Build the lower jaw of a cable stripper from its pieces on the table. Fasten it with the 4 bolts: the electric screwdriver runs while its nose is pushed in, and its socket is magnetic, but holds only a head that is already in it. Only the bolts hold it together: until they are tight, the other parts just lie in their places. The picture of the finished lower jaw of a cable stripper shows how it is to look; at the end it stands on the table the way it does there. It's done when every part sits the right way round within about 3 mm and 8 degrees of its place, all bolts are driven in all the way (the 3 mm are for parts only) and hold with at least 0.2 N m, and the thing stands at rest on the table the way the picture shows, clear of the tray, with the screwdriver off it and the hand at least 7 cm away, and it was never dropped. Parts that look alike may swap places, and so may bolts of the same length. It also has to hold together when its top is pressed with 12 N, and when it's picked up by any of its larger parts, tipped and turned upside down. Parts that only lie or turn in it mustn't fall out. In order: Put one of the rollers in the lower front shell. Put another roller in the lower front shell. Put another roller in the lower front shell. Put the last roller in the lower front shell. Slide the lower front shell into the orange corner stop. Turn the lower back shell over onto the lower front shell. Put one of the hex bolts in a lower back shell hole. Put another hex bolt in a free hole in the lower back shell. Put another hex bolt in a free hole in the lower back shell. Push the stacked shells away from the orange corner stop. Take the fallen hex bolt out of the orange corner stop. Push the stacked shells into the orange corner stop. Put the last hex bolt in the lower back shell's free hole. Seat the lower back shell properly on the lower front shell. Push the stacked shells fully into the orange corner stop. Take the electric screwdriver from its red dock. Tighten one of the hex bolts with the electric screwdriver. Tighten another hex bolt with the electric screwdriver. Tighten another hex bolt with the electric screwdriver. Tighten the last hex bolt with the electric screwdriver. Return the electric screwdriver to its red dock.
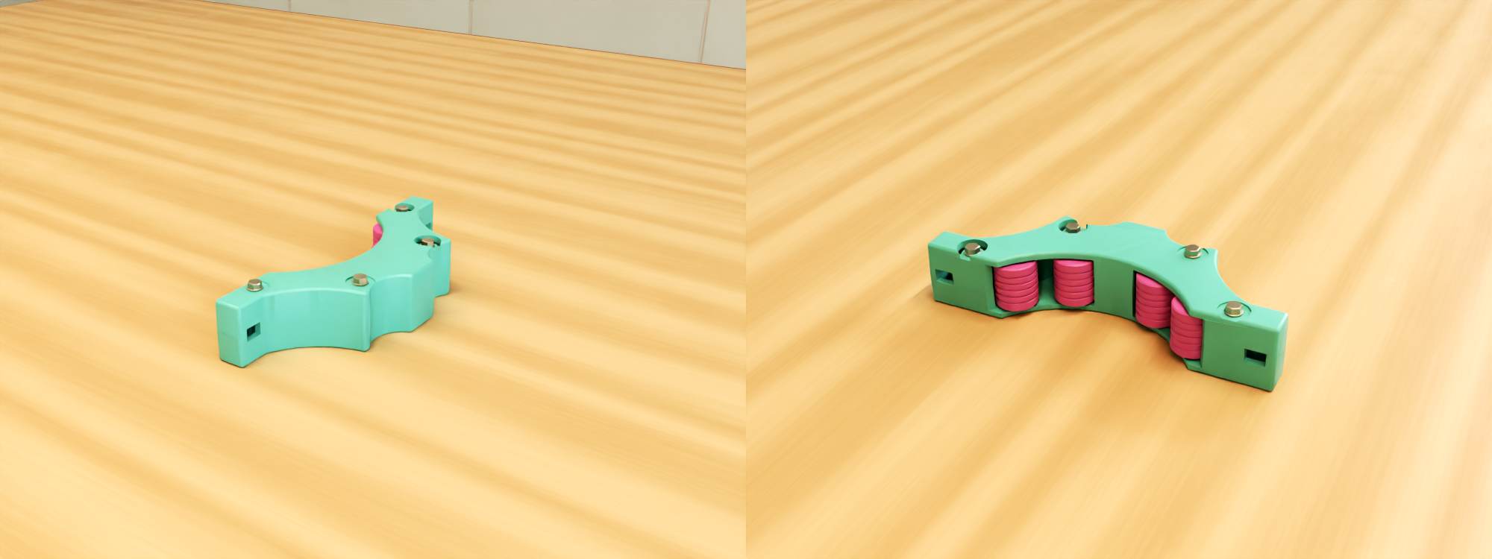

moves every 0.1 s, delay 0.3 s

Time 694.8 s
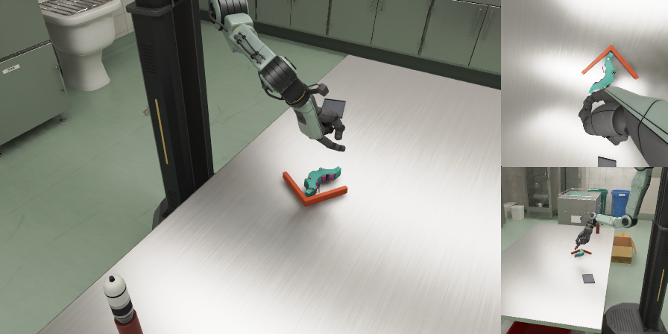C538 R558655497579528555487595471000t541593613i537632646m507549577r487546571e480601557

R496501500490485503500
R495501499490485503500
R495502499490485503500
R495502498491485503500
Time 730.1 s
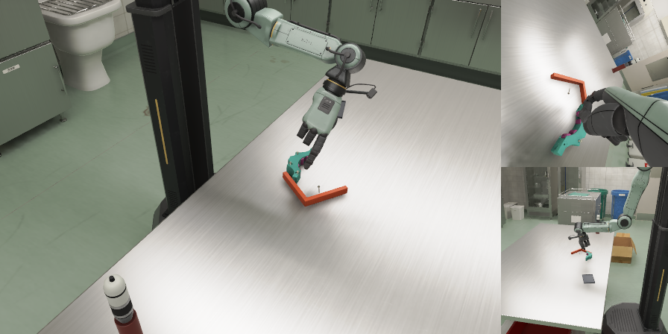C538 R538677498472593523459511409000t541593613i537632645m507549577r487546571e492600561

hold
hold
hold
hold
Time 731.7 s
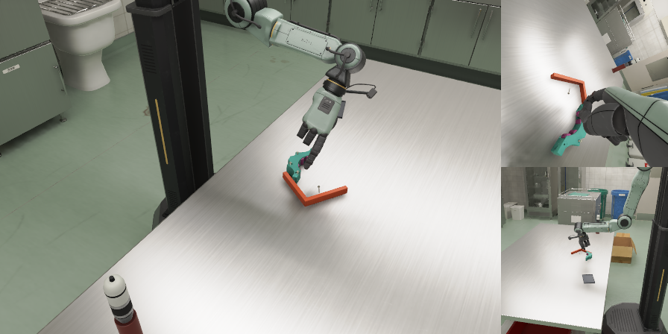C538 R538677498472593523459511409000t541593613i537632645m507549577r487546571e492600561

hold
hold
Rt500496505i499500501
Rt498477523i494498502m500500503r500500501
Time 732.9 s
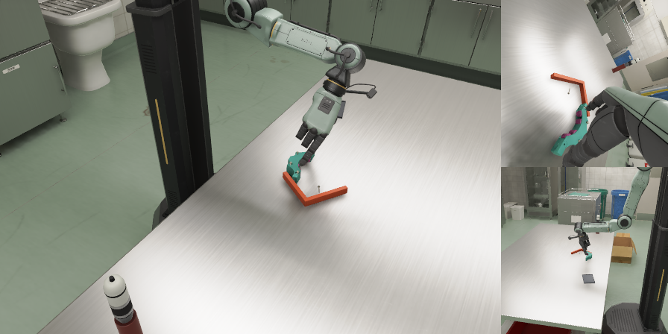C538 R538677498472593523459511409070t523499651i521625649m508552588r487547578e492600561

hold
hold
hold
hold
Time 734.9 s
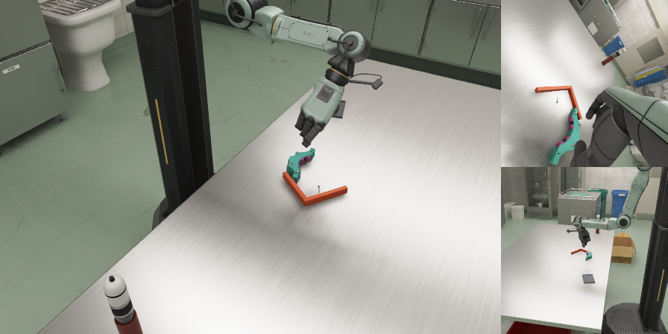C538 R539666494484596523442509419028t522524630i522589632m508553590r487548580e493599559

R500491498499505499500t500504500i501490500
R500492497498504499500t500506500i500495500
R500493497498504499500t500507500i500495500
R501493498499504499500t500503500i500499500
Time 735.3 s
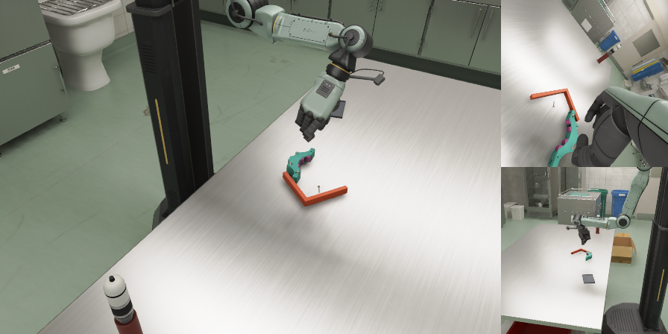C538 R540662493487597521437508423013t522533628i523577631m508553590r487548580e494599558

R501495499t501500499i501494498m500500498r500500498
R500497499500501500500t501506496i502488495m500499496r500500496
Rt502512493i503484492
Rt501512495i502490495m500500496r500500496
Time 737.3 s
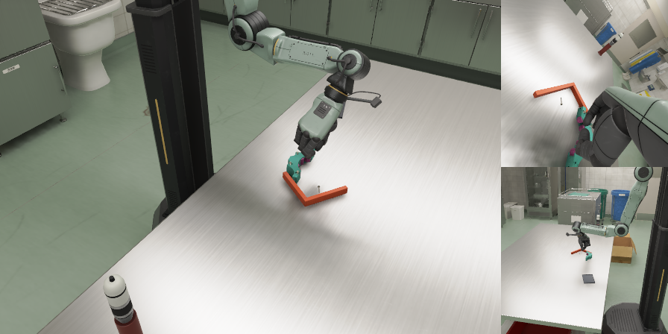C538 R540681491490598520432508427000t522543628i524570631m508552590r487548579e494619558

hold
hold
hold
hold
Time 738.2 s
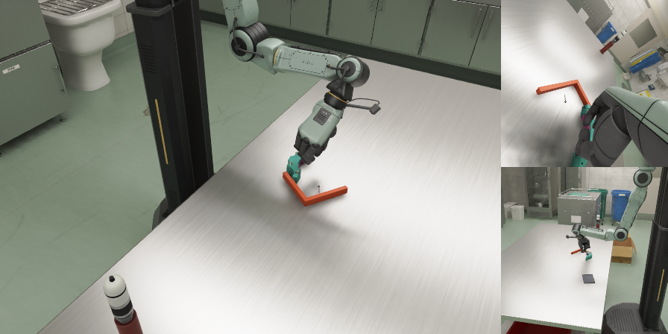C538 R540683491490598519431507428000t522543628i524570631m508552590r487548579e494624558

R502502492495514498500
R503503491494516498500
R502504490494516498500
R502504490494517498500
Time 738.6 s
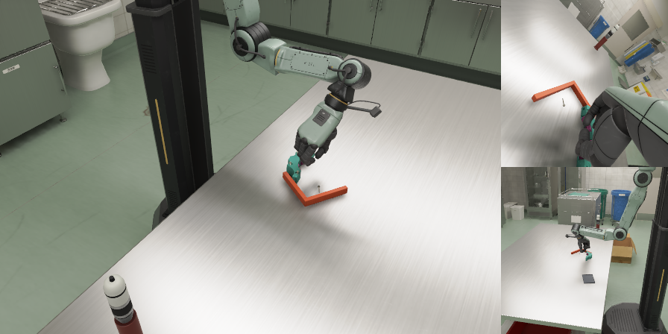C538 R540684489494598516424506436000t522543628i524570631m508552590r487548579e495623556

R502504491493517498500
R503503490493517499500
R503502490493517500500
R504502490493517500500
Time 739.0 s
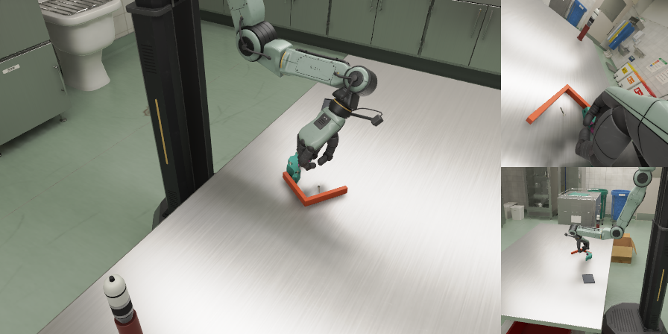C538 R542686484501600506408503460000t522543628i524570631m508552590r487548579e501621551

R503503490493517500500
R503503490493516501500
R503503491494516501500
R504503490494516501500
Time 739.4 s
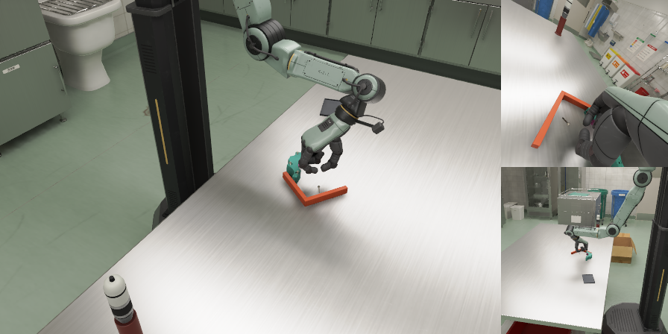C538 R543687479501600496402500482000t522543628i524570631m508552590r487548579e505618547

R503504490494515502500
R502505493495512502500
R501507496497508501500
R501507498499504500500
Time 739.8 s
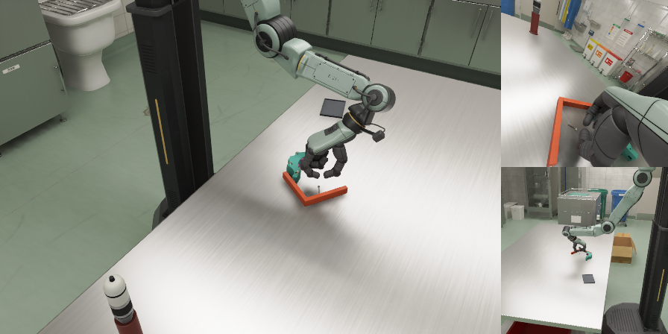C538 R544689474496599485401497510000t522543628i524570631m508552590r487548579e515612538

R500504499
R500501500
hold
hold
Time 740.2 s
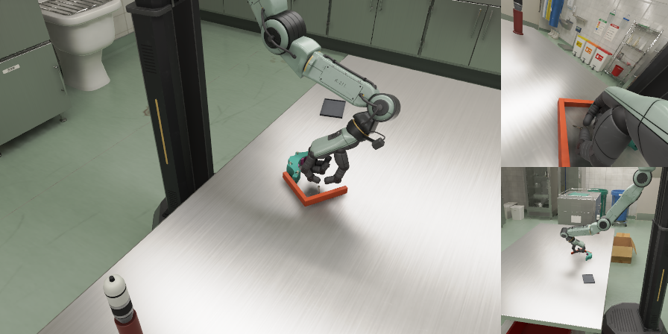C538 R544691473494598483402497518000t522543628i524570631m508552590r487548579e518608535

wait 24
R500501499
R499501498499501500500
R497502497
R496503496500501500500
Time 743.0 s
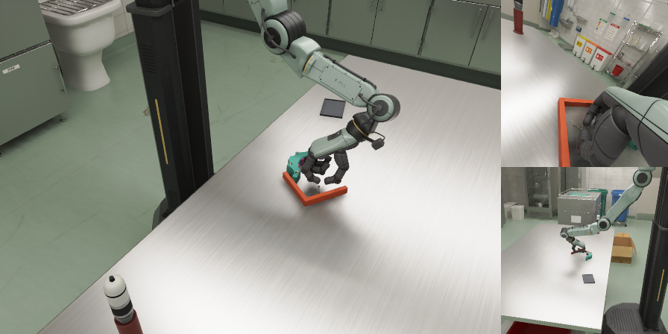C538 R544691473494598483402497518000t522543628i524570631m508552590r487548579e518608535

R496505496
R497506497
R499507500
R500506501
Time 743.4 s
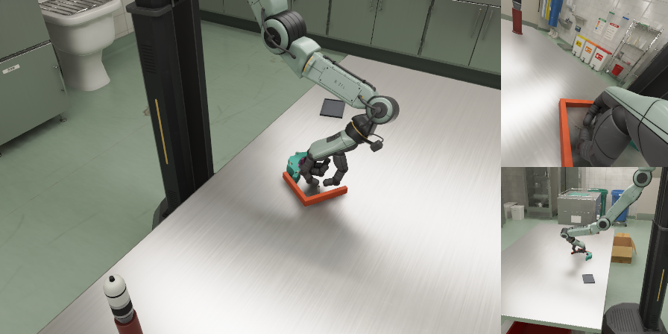C538 R543692471494598482402497519000t522543628i524570631m508552590r487548579e519607533

R500504500
hold
hold
hold
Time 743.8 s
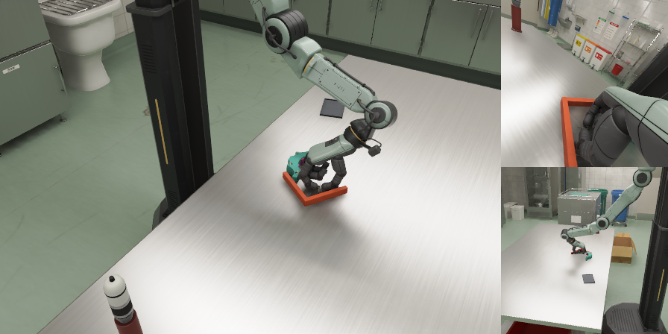C538 R543695471494598482402497519000t522543628i524570631m508552590r487548579e519606532

Rt501499501
hold
Rt501499502
hold
Rt500503501i500496500
Rt500504500i500495500
R499502500t500504500i500495500
Rt500504500i500495500
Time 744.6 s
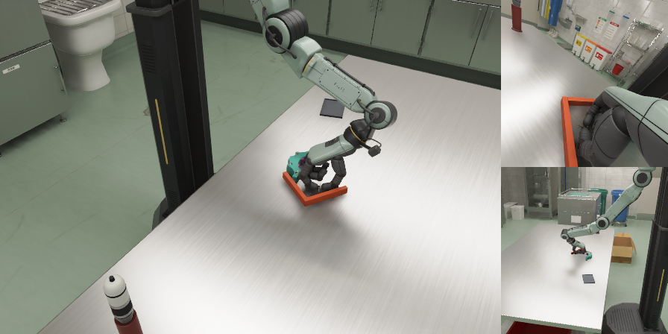C538 R543695471494598482402497519000t522544629i524569631m508552590r487548579e519607532

Ri500496500
Rt500503500
Rt500500499i500498499
Rt501501499i501497498m500500497r500500498
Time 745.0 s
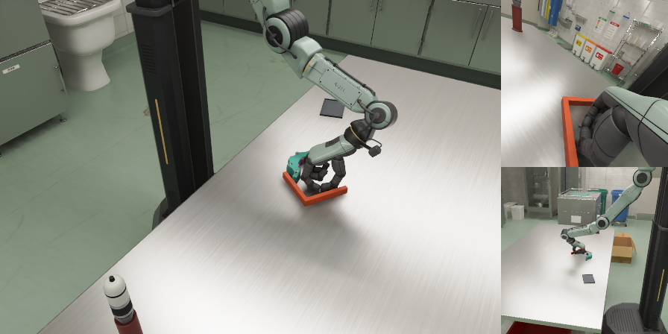C538 R543695471494598482402497519000t522547629i525564631m508552590r487548579e519606532

Rm500499496r500500496
Rt501502500m500500496
Rt501503499m500500496r500500496
Rm500500496
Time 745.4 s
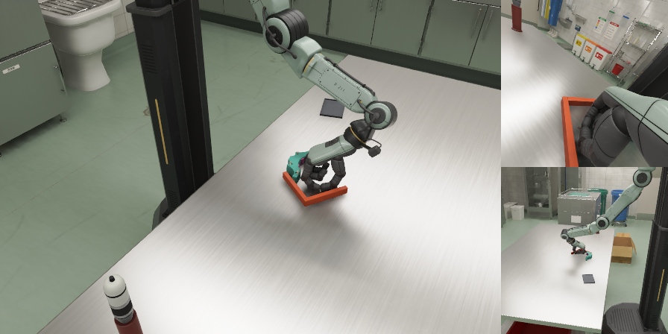C538 R543695471494598482402497519000t522547628i526562630m508552587r487548577e519607532

Rm500500496r500501497
Rm500501497
Rr500501498
Rr500501499
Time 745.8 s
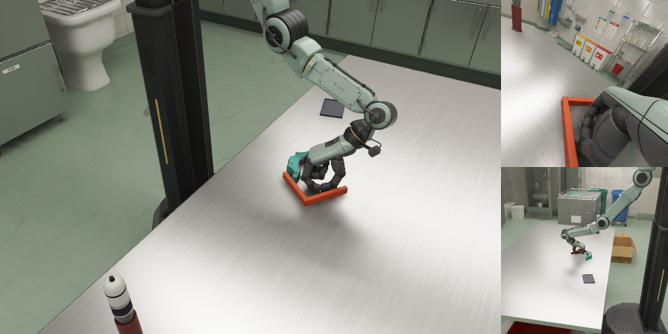C538 R543695471494598482402497519000t522547628i526562630m508552582r487549573e519607532

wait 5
R499497500e501494499
R499489500e501487499
R500480500e501479499
R500475501e501474500
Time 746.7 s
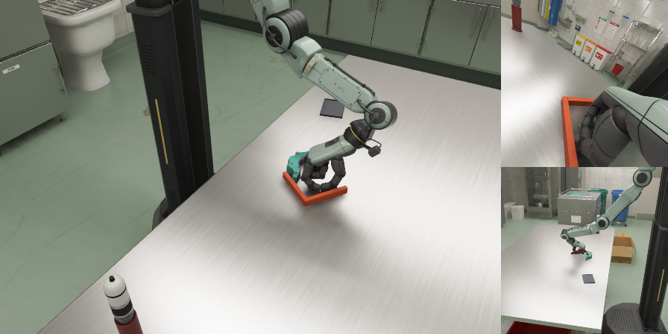C538 R543695471494598482402497519000t522547628i526562630m508553580r487550571e519606532

R500472501e501470500
R500470500e501467499
R500470500e501464499
R499473500e501463499
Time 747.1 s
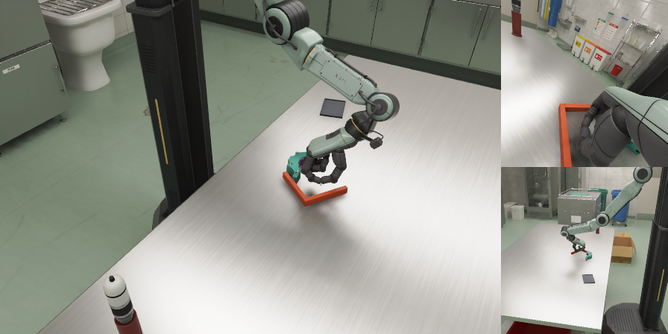C538 R543686471493598482402497519000t522547628i526562630m508553580r487550571e519597532

R499478501499500499500e501465499
R499485501e501471500
R499493501e500481500
hold
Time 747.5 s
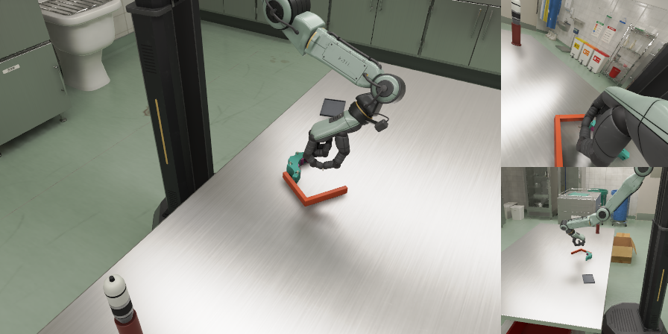C538 R543674470492598483402496520000t523547628i526562630m508553580r487550571e520586532

hold
hold
hold
hold
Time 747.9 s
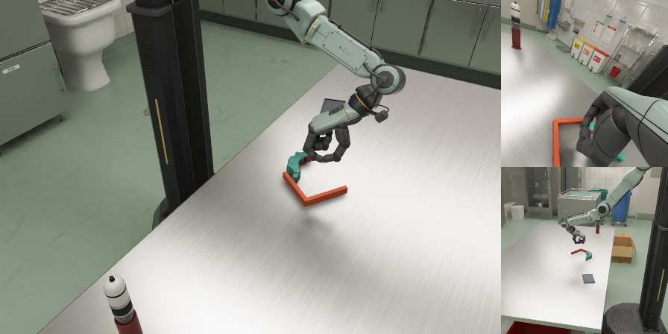C538 R543671471493598482402497520000t523547628i526562630m508553580r487550571e520581532

hold
R500499501i500499500
R500498502502501499500t500502499m500500501r500500501
R500497503505502499500m500500502r500500502
R500494505509504498500t500501499r500499502
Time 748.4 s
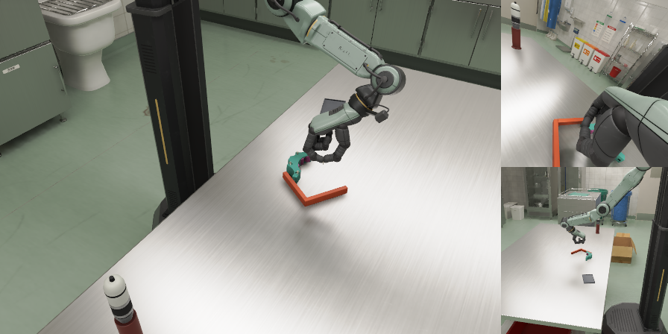C538 R543671471493598482402497520000t523547628i526563631m508553580r487550571e519582532

R500491507512506497500t500501500m500500502r500499502
R499492508514507496500m500500502r500499502
R498493509515509495500m500500502r500500502
R498493509515510495500m500500502
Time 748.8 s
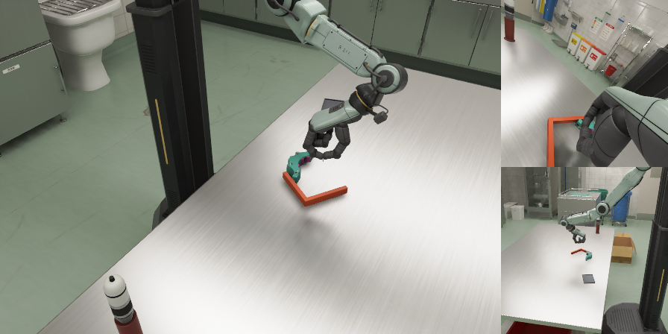C538 R543668474496600494403497525000t522547628i525563631m508553582r487549573e519580529

R498495508515511495500r500500501
R498497508514512494500m500500501r500500501
R498499508513512494500m500500501
R498500509512513494500
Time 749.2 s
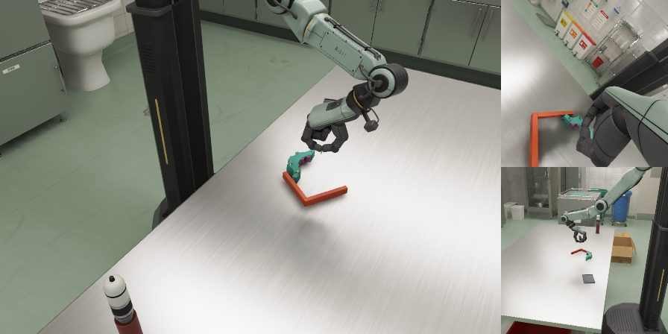C538 R542666478504599516408497539000t522547629i525563631m508553585r487549575e519575521

R498500508511513493500
R497503508510513493500
R497503508509514493500r500500501
R497503509509515492500
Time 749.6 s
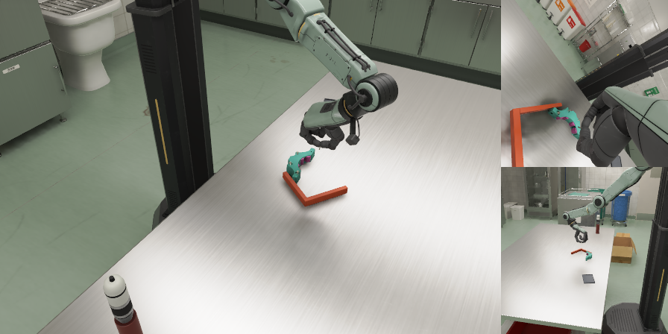C538 R542665482516594530416497554000t522547628i525563631m508553586r487549576e518571515

R497504509509515492500m500500501
R497504509508514492500
R498503508507515491500
R497503508506515491500
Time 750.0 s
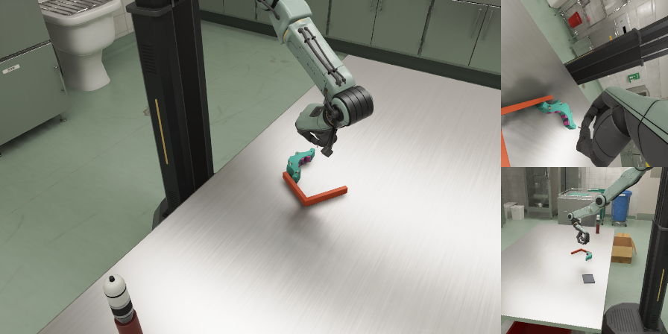C538 R542667487536585538431497572000t522547628i525563631m508553586r487549577e510571509

R497502508505515492500
R498504509505515491500
R498505510505516491500
R498505509504516491500
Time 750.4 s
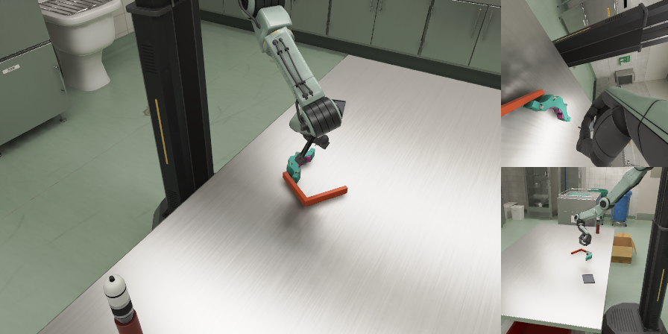C538 R542668490554576535449497586000t522547628i525562631m508553587r487549577e500579514

R498505509503516491500
R497505509502516491500
R498506510502516491500
R499507510501516491500
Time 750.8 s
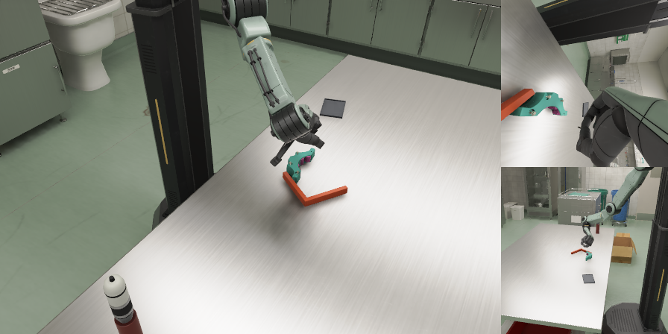C538 R542669494571566524471497596000t522548628i525562631m508553587r487549577e490587523

R499508509500516491500
R498508510500517491500
R499508510500517492500
R499508510499517492500
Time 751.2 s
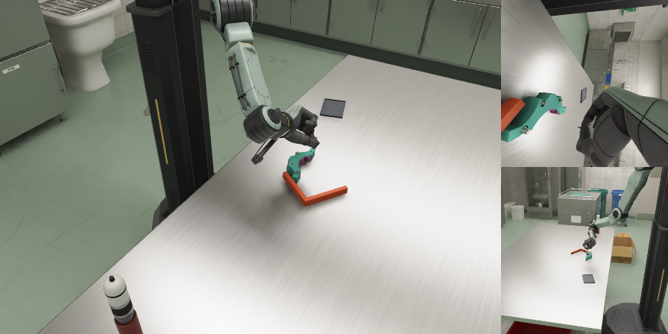C538 R541672497583556506494497600000t522548628i525562631m508553587r487549577e482595536

R499508510499516492500
R500509510498516492500
R500510509497517492500
R500510509497517493500
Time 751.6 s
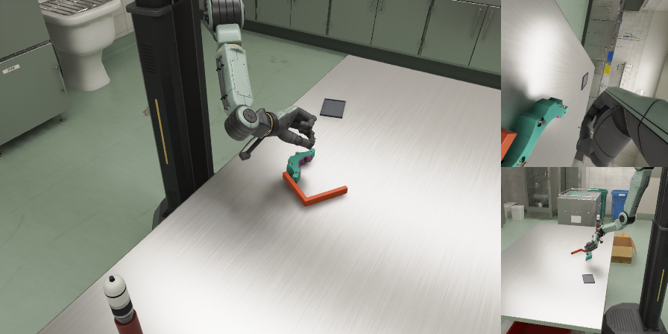C538 R541675501588546484519497598000t522548628i525562631m508553587r487549577e477600550

R500509508497517493500
R500510508497514494500
R500510507498511496500
R500509504499508498500
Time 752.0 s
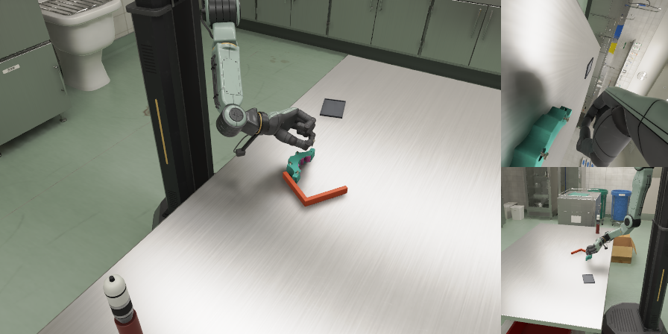C538 R541679503585535460543497590000t522548628i525562631m508553587r487549577e475602564

R500508503499504499500
R501506501
hold
R500501500500500500500
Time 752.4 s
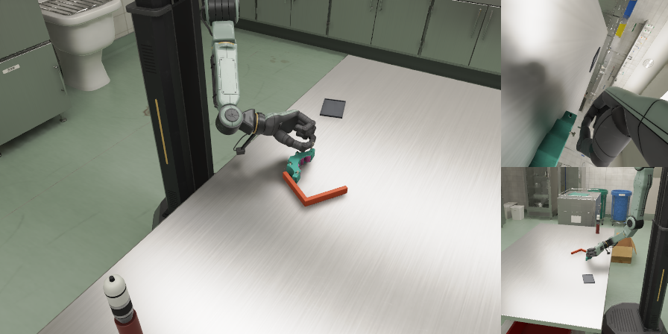C538 R541683505581530449554497584000t522548628i525562631m508553587r487549577e474602568

hold
hold
hold
hold
hold
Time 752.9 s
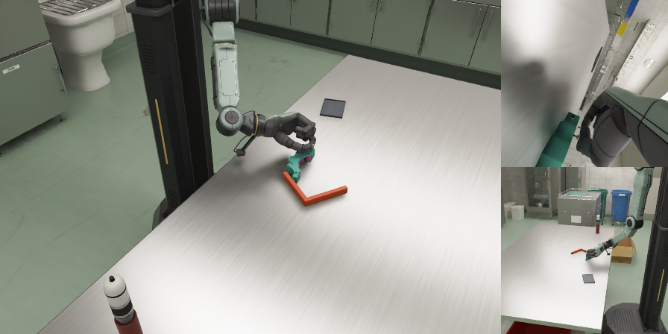C538 R541683505581530449554497584000t522548628i525562631m508553587r487549577e474602567

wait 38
R500501500501501500500
R500502500502503500500
hold
hold
hold
hold
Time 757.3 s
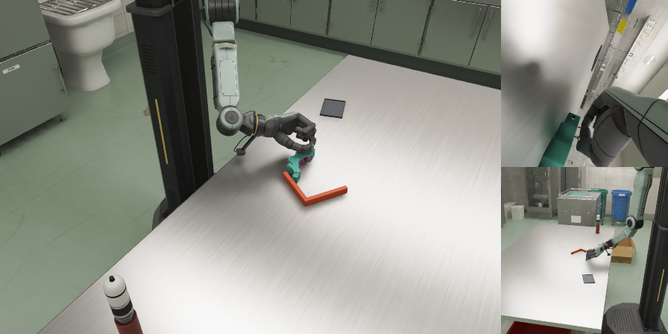C538 R541684505579531448556495583000t522548628i525562631m508553587r487549577e474602568

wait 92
R500501500
R500503500
hold
hold
hold
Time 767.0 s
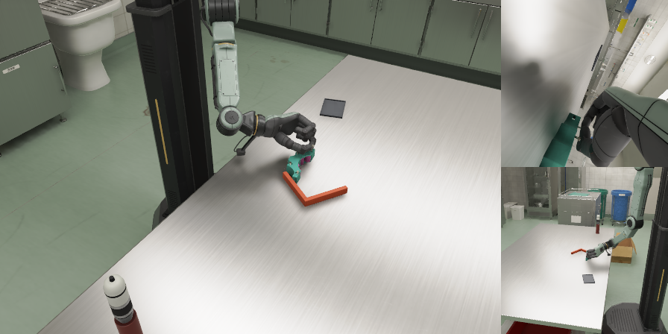C538 R541685505579531448556496583000t522548628i525562631m508553587r487549577e474602567

hold
hold
hold
hold
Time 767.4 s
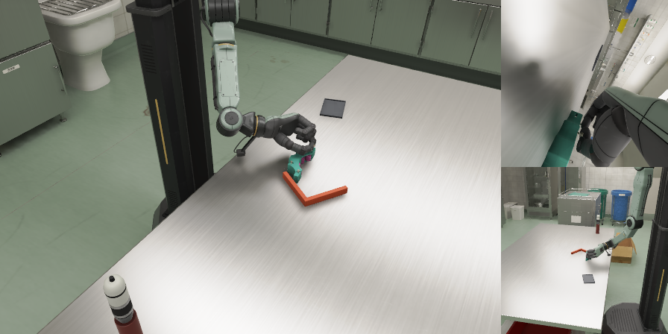C538 R541685505579531448556496583000t522546629i525562631m508553587r487549577e474602567

hold
hold
hold
hold
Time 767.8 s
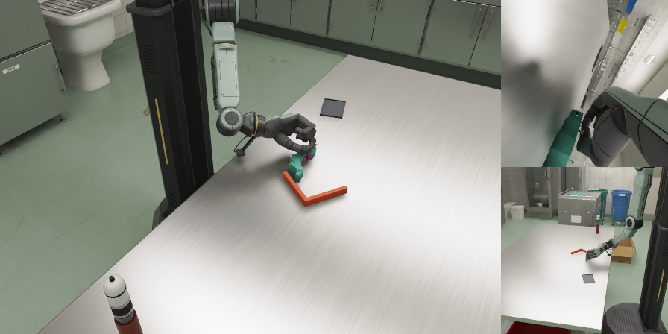C538 R541685505579531448556496583000t522548628i526562631m508553587r487549577e474602567

hold
hold
hold
hold
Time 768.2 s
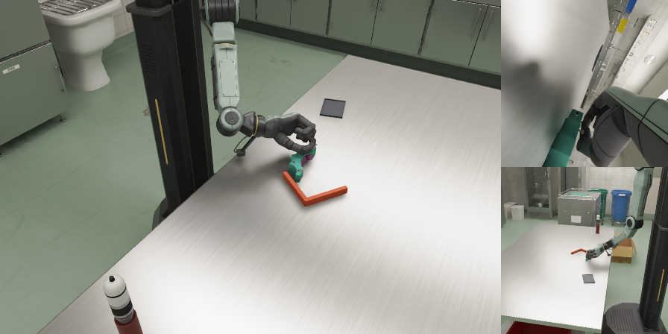C538 R541685505579531448556496583000t522548628i526562631m508553587r487549577e474602567

hold
Rt501500500
Rt500493503i499507501m500499501r500499501
Rt500486500i498518501m500500502r500499502
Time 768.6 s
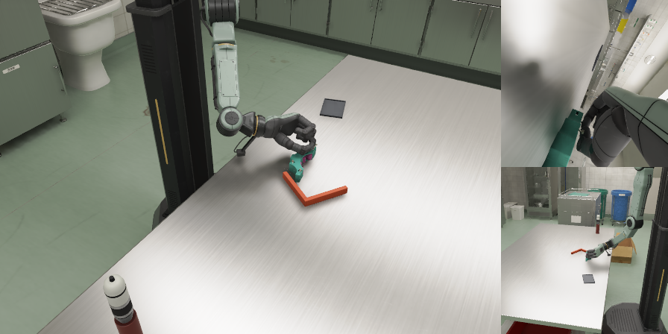C538 R541685505579531448556496583000t522548628i526562631m508553587r487549577e474602567

Rt499479501i497521500m500500502r500500502
Rt500483499i498519499r500500502
Ri498510499
Ri499505499
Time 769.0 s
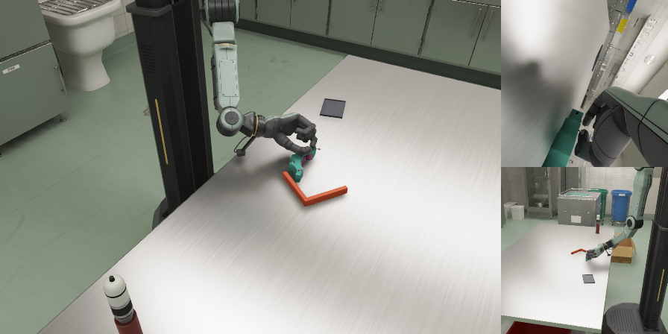C538 R541685505579531448556496583012t522534629i524578632m508553589r487548579e474602567

hold
hold
hold
hold
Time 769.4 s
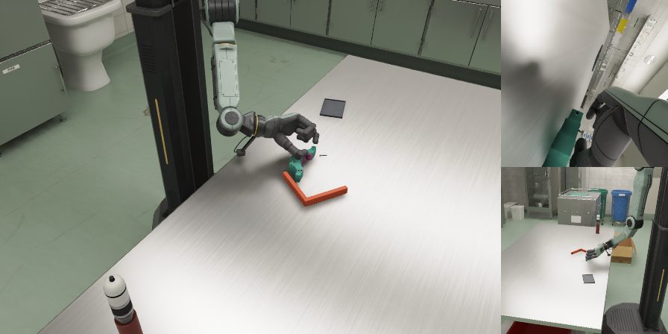C538 R541685505579531448556496583027t522524629i522589630m508553589r487548580e474602567

hold
hold
hold
hold
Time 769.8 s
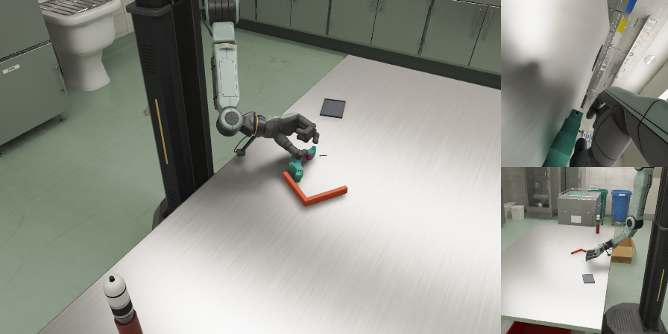C538 R541685505579531448556496583027t522524629i522589630m508553589r487548580e474602567

hold
hold
hold
hold
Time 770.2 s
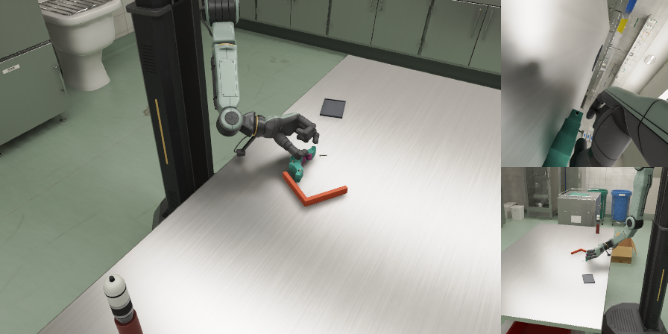C538 R541685505579531448556496583027t522524629i522589630m508553589r487548580e474602567

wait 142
R500498500
R500495500
R500492500
R500490499
R500489500
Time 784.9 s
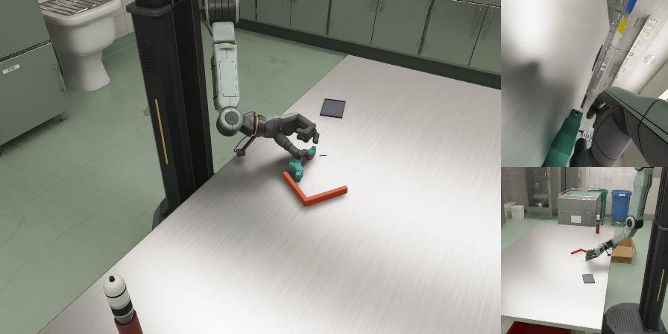C538 R541684505579531448556496583027t522524629i522589630m508553589r487548580e474602568

R500490500
R500494500
R500498500
hold
